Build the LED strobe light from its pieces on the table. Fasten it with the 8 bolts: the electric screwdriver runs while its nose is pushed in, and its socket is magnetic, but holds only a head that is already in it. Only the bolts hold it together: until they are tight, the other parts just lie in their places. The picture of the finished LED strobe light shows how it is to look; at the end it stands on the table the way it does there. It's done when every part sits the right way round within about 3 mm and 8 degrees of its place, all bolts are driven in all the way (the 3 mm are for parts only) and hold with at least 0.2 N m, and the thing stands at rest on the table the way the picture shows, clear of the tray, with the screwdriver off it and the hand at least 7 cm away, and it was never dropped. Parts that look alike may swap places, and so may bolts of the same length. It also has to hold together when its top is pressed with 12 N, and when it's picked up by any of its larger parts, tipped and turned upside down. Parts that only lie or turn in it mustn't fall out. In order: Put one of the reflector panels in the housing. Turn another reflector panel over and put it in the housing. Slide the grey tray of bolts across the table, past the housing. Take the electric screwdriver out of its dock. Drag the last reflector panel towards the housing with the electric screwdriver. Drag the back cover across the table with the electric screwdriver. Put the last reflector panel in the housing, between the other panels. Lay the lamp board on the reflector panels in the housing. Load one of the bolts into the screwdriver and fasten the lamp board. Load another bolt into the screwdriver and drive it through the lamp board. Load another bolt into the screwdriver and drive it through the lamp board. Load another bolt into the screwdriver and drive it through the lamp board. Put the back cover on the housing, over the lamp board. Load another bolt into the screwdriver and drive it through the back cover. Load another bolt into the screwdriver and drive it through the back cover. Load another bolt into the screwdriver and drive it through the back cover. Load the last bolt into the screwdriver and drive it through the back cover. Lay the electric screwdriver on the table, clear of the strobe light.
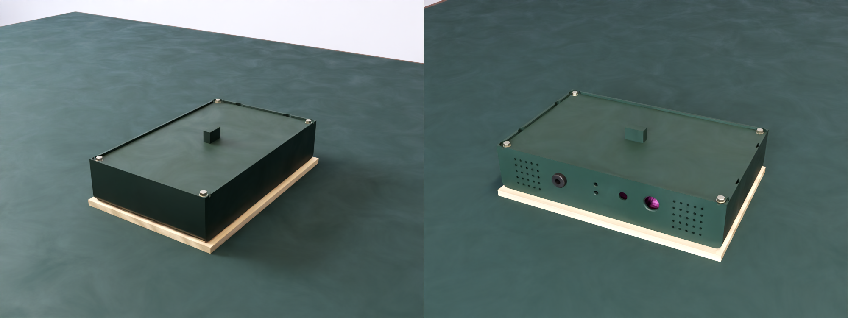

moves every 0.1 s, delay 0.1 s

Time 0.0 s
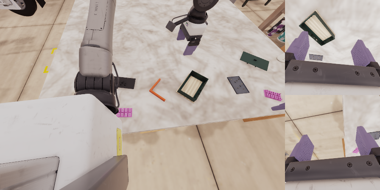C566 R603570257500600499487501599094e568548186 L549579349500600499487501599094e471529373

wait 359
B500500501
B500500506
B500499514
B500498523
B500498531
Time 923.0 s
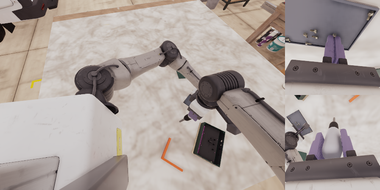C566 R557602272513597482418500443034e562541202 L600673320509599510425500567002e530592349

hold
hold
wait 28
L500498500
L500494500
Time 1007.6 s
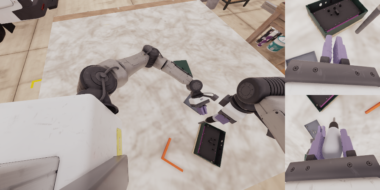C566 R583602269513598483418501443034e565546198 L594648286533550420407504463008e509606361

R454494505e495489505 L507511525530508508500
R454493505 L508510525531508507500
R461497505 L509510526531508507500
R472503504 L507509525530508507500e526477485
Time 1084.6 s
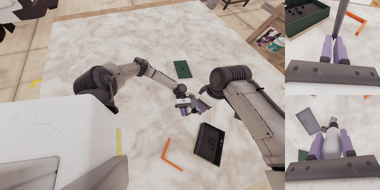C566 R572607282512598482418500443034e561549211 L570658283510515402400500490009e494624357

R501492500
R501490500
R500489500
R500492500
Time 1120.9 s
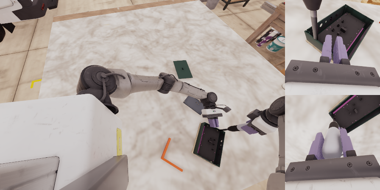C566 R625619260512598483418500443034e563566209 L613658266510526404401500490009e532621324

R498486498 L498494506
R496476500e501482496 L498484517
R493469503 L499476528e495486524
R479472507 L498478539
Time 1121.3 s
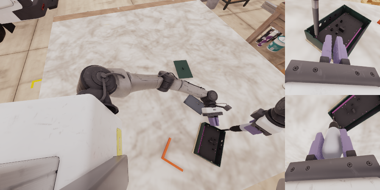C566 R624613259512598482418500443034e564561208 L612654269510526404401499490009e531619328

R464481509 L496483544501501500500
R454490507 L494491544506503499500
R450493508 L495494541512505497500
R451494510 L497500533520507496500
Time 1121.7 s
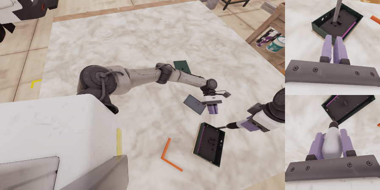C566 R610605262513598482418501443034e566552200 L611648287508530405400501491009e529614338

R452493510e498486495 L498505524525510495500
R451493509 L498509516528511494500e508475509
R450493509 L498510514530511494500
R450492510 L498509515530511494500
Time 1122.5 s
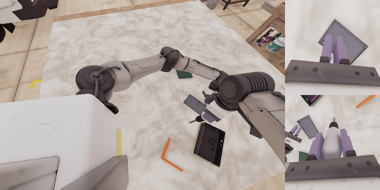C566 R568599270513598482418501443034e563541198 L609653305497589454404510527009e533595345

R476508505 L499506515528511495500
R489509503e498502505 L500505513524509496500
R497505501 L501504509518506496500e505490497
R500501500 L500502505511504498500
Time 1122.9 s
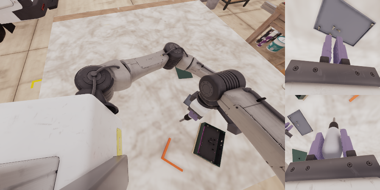C566 R557601272513598482418500443034e562541202 L608656311500600494410503544009e536589344

L500500502505502499500
hold
hold
hold
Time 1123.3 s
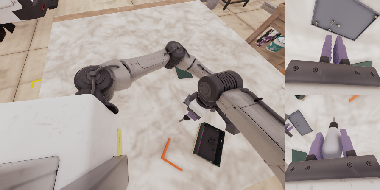C566 R557602272513598482418500443034e562541202 L608657312503600504412500547009e536588343

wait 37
L500500500500500500503
L501504501501500499503
L502510502504500498497
L503519504508500496500
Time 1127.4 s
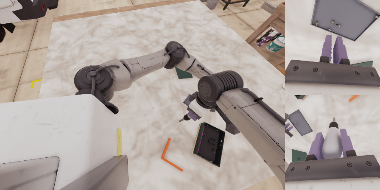C566 R557602272513598482418500443034e562541202 L609658313504600505412501547009e536588343

L505527506512500494500
L504528506511500494496
L503521503506500496497
L501513502
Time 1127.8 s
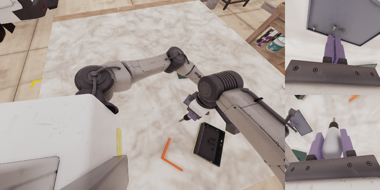C566 R557602272513598482418500443034e562541202 L610669315511597520412500547001e538593340

L501507502
L500503499
L499501497
L498501495
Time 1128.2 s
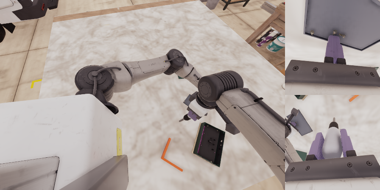C566 R557602272513598482418500443034e562541202 L610672315511597520412501547000e538595338

L497501495
L496500494
L496500494
L497500493
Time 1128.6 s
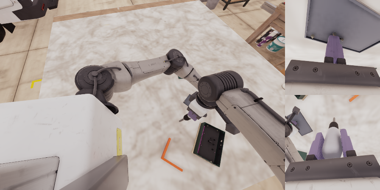C566 R557602272513598482418500443034e562541202 L609672312512597520412501547000e538595338

L497500493e502497499
L497500494
L497500494
L497500494
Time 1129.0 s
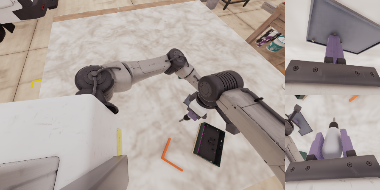C566 R557602272513598482418500443034e562541202 L607672310511597520412501547000e538594338

L497500494
L497500494
L497500494
L497500494
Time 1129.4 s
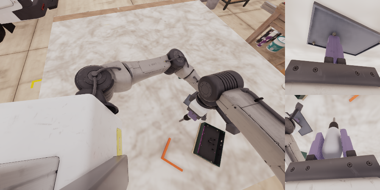C566 R557602272513598482418500443034e562541202 L606672307511597520412501547000e538594338

L498500495
L499500498
hold
L500500500
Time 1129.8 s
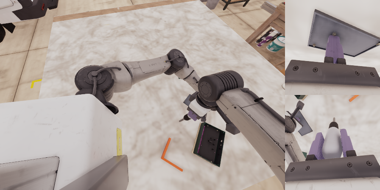C566 R557602272513598482418500443034e562541202 L605672306511597520412501547000e538594338

hold
L500500500
hold
hold
hold
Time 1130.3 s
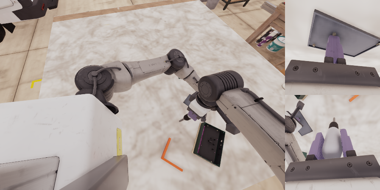C566 R557602272513598482418500443034e562541202 L605672306511597520412501547000e538594338

hold
L500499500
L501496500
L502492501
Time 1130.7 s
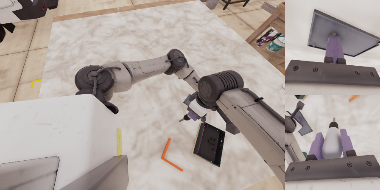C566 R557602272513598482418500443034e562541202 L605672306511597520412500547000e538594338

L501488501
L499484501498500501514
L496479498493500504507
L495477496490500506509
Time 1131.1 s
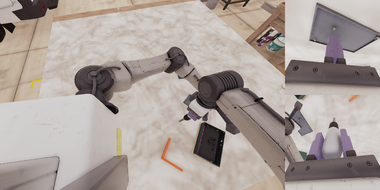C566 R557602272513598482418500443034e562541202 L605666306510598518412501547000e537591341

L496478496491500505500e497489508
L498483496492500504500
L499491498495500503500
L499497499
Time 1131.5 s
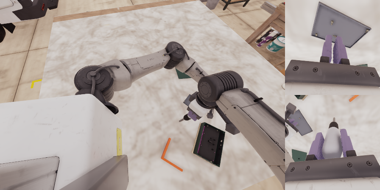C566 R557602272513598482418500443034e562541202 L603658304503600505412501547008e536588343

hold
hold
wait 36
L501501500
L501505500499500500500
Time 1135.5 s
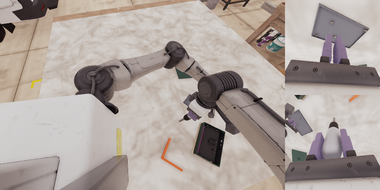C566 R557602272513598482418500443034e562541202 L603657304503600504412500547008e536588343

L502513502499499500500
L503522504499498501500
L504527505499498501500
L504527504499498500500
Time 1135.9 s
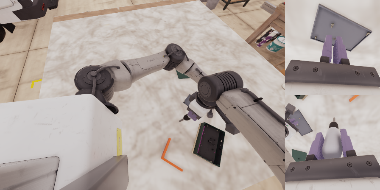C566 R557602272513598482418500443034e562541202 L604663305502600503411500546008e537591342

L503524503
L502517502500499500500
L502510501
L501506500
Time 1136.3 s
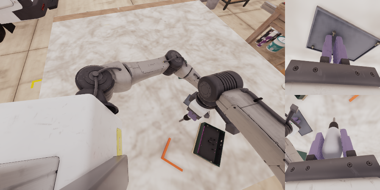C566 R557602272513598482418500443034e562541202 L605673306501600502410500544008e537597339

L500504500
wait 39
L500501500
L500500499
hold
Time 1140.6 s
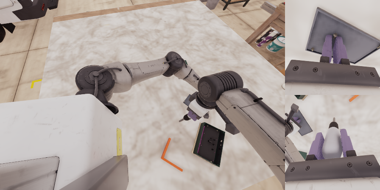C566 R557602272513598482418500443034e562541202 L606674306501600502410500544008e537598338

hold
L500501500
L500501500500500500497
hold
hold
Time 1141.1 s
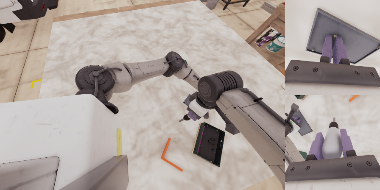C566 R557602272513598482418500443034e562541202 L606674306502600502410500544008e537598338

hold
L499501500500500500497
hold
hold
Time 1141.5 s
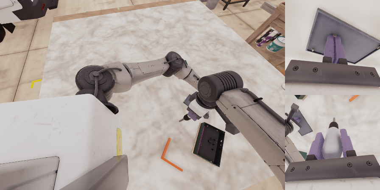C566 R557602272513598482418500443034e562541202 L606674306502600502410500544002e537598338

L500501500500500500504
hold
hold
hold
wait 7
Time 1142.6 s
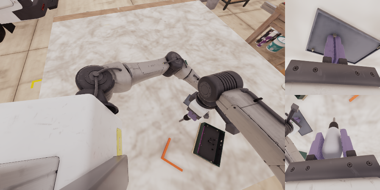C566 R557602272513598482418500443034e562541202 L606674306501600502410500544002e537598338

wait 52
R501499501 L500499500
R503497502 L500494500e502493502
R505495505 L499487500499500500500
R510492511 L494478499493498501500
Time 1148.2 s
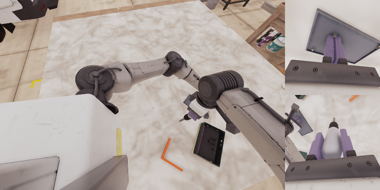C566 R558602272512598482418500443034e562541202 L605673306501600502410500544002e537597338

R514491515 L487476498486495503500
R516491519 L480483497479493504500
R515495518 L475492495473492505500
R510505512 L472495495470491506500
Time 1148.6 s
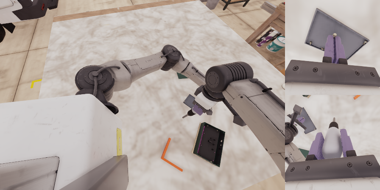C566 R563599278512598482418500443034e560542207 L600665304499599484408505538002e532595347

R505512505 L473495495470491506500
R502510501 L474494495470491505500
L474493496470491505500e468515519
R500500501 L474493497470490506500
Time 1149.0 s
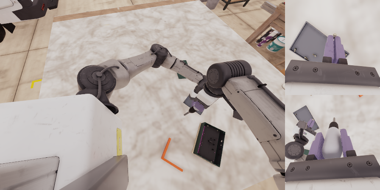C566 R566602281513598482418500443034e560545210 L588662302496579439402511519002e515603359

L474493497469490506500
L474493496469491505500
L475492495470491505500
L477493492472491505500
